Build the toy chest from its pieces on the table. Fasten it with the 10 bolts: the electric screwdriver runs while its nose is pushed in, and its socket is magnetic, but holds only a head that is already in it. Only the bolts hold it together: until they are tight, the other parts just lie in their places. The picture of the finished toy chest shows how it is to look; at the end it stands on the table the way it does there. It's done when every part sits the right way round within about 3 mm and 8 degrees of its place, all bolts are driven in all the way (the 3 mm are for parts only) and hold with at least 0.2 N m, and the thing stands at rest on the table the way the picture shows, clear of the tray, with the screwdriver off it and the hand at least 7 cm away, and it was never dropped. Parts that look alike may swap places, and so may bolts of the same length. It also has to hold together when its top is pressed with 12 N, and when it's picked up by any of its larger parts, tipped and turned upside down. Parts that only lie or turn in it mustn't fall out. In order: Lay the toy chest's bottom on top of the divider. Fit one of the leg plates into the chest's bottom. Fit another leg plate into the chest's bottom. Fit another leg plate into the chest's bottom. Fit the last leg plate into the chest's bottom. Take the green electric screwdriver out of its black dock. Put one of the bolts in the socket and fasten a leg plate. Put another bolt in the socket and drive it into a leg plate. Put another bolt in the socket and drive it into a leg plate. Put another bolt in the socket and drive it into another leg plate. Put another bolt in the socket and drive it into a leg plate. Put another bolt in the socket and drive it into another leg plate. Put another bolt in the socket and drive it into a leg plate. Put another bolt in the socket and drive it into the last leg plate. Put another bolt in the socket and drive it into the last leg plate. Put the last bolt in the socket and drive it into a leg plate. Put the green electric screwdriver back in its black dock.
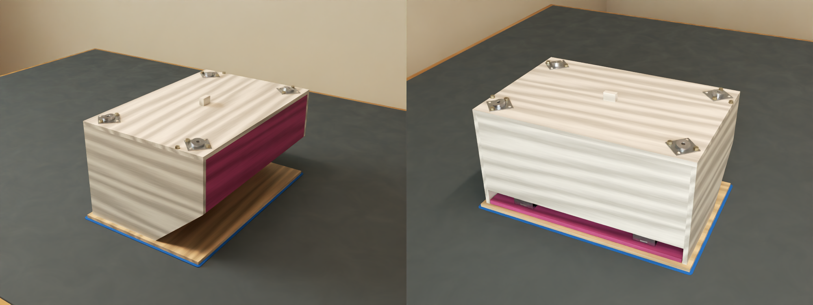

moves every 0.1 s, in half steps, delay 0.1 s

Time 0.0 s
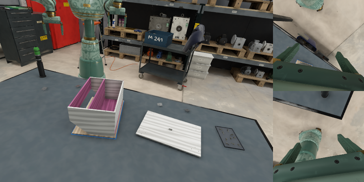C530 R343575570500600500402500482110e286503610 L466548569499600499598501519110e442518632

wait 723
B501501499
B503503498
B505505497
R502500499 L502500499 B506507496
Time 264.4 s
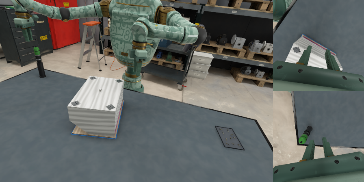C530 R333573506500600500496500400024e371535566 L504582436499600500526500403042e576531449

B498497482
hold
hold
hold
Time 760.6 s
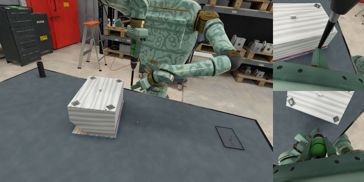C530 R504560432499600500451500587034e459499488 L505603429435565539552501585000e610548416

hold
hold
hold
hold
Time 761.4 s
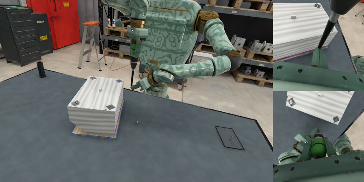C530 R504560432499600500451500587034e459499488 L505603429434565539552501585000e610549416

hold
hold
hold
hold
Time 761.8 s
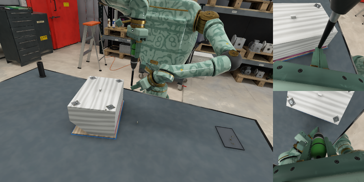C530 R504560432499600500451500587034e459499488 L505603429434565539552501585000e610549416

hold
hold
hold
hold
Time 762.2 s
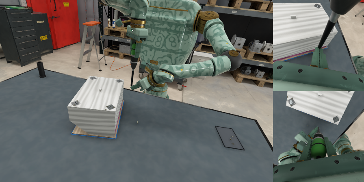C530 R504560432499600500451500587034e459499488 L505603429434565539552501585000e610549416

hold
hold
hold
hold
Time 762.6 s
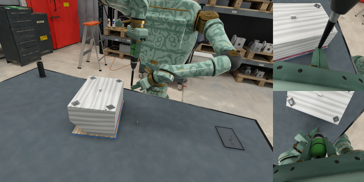C530 R504560432499600500451500587034e459499488 L505603429434565539552501585000e610548416

hold
hold
hold
hold
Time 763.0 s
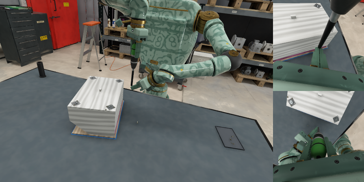C530 R504560432499600500451500587034e459499488 L505603429434565539552501585000e610549416

hold
hold
hold
hold
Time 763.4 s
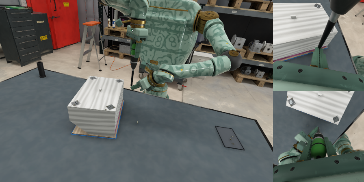C530 R504560432499600500451500587034e459499488 L505603429434565539552501585000e610549416

hold
hold
hold
hold
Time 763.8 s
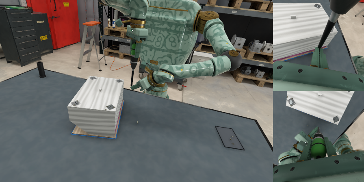C530 R504560432499600500451500587034e459499488 L505603429434565539552501585000e610549416

hold
hold
hold
hold
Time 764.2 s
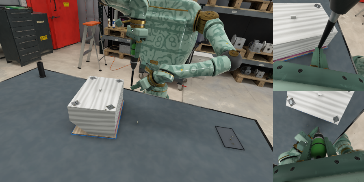C530 R504560432499600500451500587034e459499488 L505603429434565539552501585000e610549416

hold
hold
hold
hold
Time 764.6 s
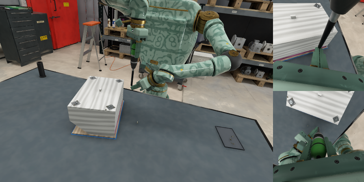C530 R504560432499600500451500587034e459499488 L505603429435565539552501585000e610549416

hold
hold
hold
hold
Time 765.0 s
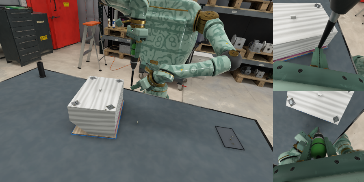C530 R504560432499600500451500587034e459499488 L505603429434565539552501585000e610548416

hold
hold
hold
L501500502500500500514
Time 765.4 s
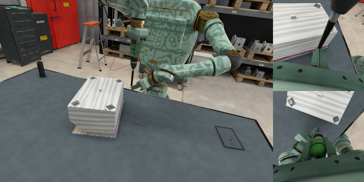C530 R504560432499600500451500587034e459499488 L505603429434565539552501585001e610549416

L501498502500500500509
L501500502
R501496502
hold
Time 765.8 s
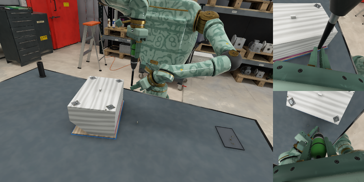C530 R504560432500600499451500587034e459499488 L504603429434565539552501585008e610549416

hold
R501494502 L504498499
R501486502 L511498495
R497478505 L520500490
R489472512 L533500484496504499500
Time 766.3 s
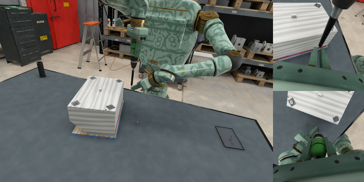C530 R504557432500600499451500587034e458498488 L507603428435565539552501585008e612548416

R474472525 L550502478491510499500
R455478543 L570504475488516495500
R440490558502500499500 L587506471484520495500
R433502562 L597506468481524493500
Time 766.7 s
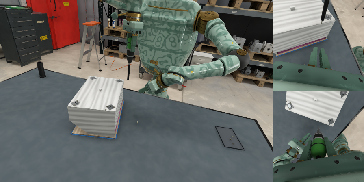C530 R493554442500600499451500587034e450495496 L523604422441571539562508578008e621546417

R440512556 L603510466481526493500
R458522540502500499500 L605512466483528493500
R475526522e475526520 L607514467483528493500
R490520509 L609514467483528493500
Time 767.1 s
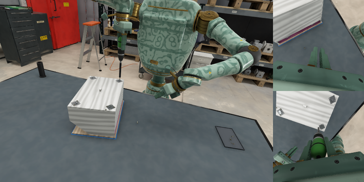C530 R486558449500600500451500587034e441498505 L542606415451578540575514565008e633542419

R497512503 L610514469485530492500e545476516
R501504502 L608512469486530494500
R501504502 L608516469486530494500
L608520469487530491500
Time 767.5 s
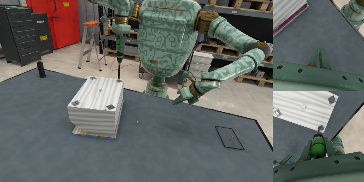C530 R485560449500600500451500587034e440500505 L565609409463584540587517546008e643537423

L607520467487530491500
L607520467487530491500
L608522469489530491500
R501498504 L605524468491532492500
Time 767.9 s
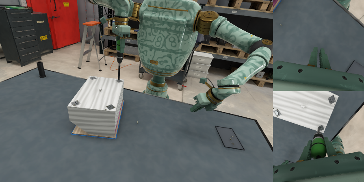C530 R485561449500600500451500587034e440500505 L590614401478590539597514521008e648535426

L603526466491532492500
L601528469491532492500
L604530470491532492500
L602532471493530492500
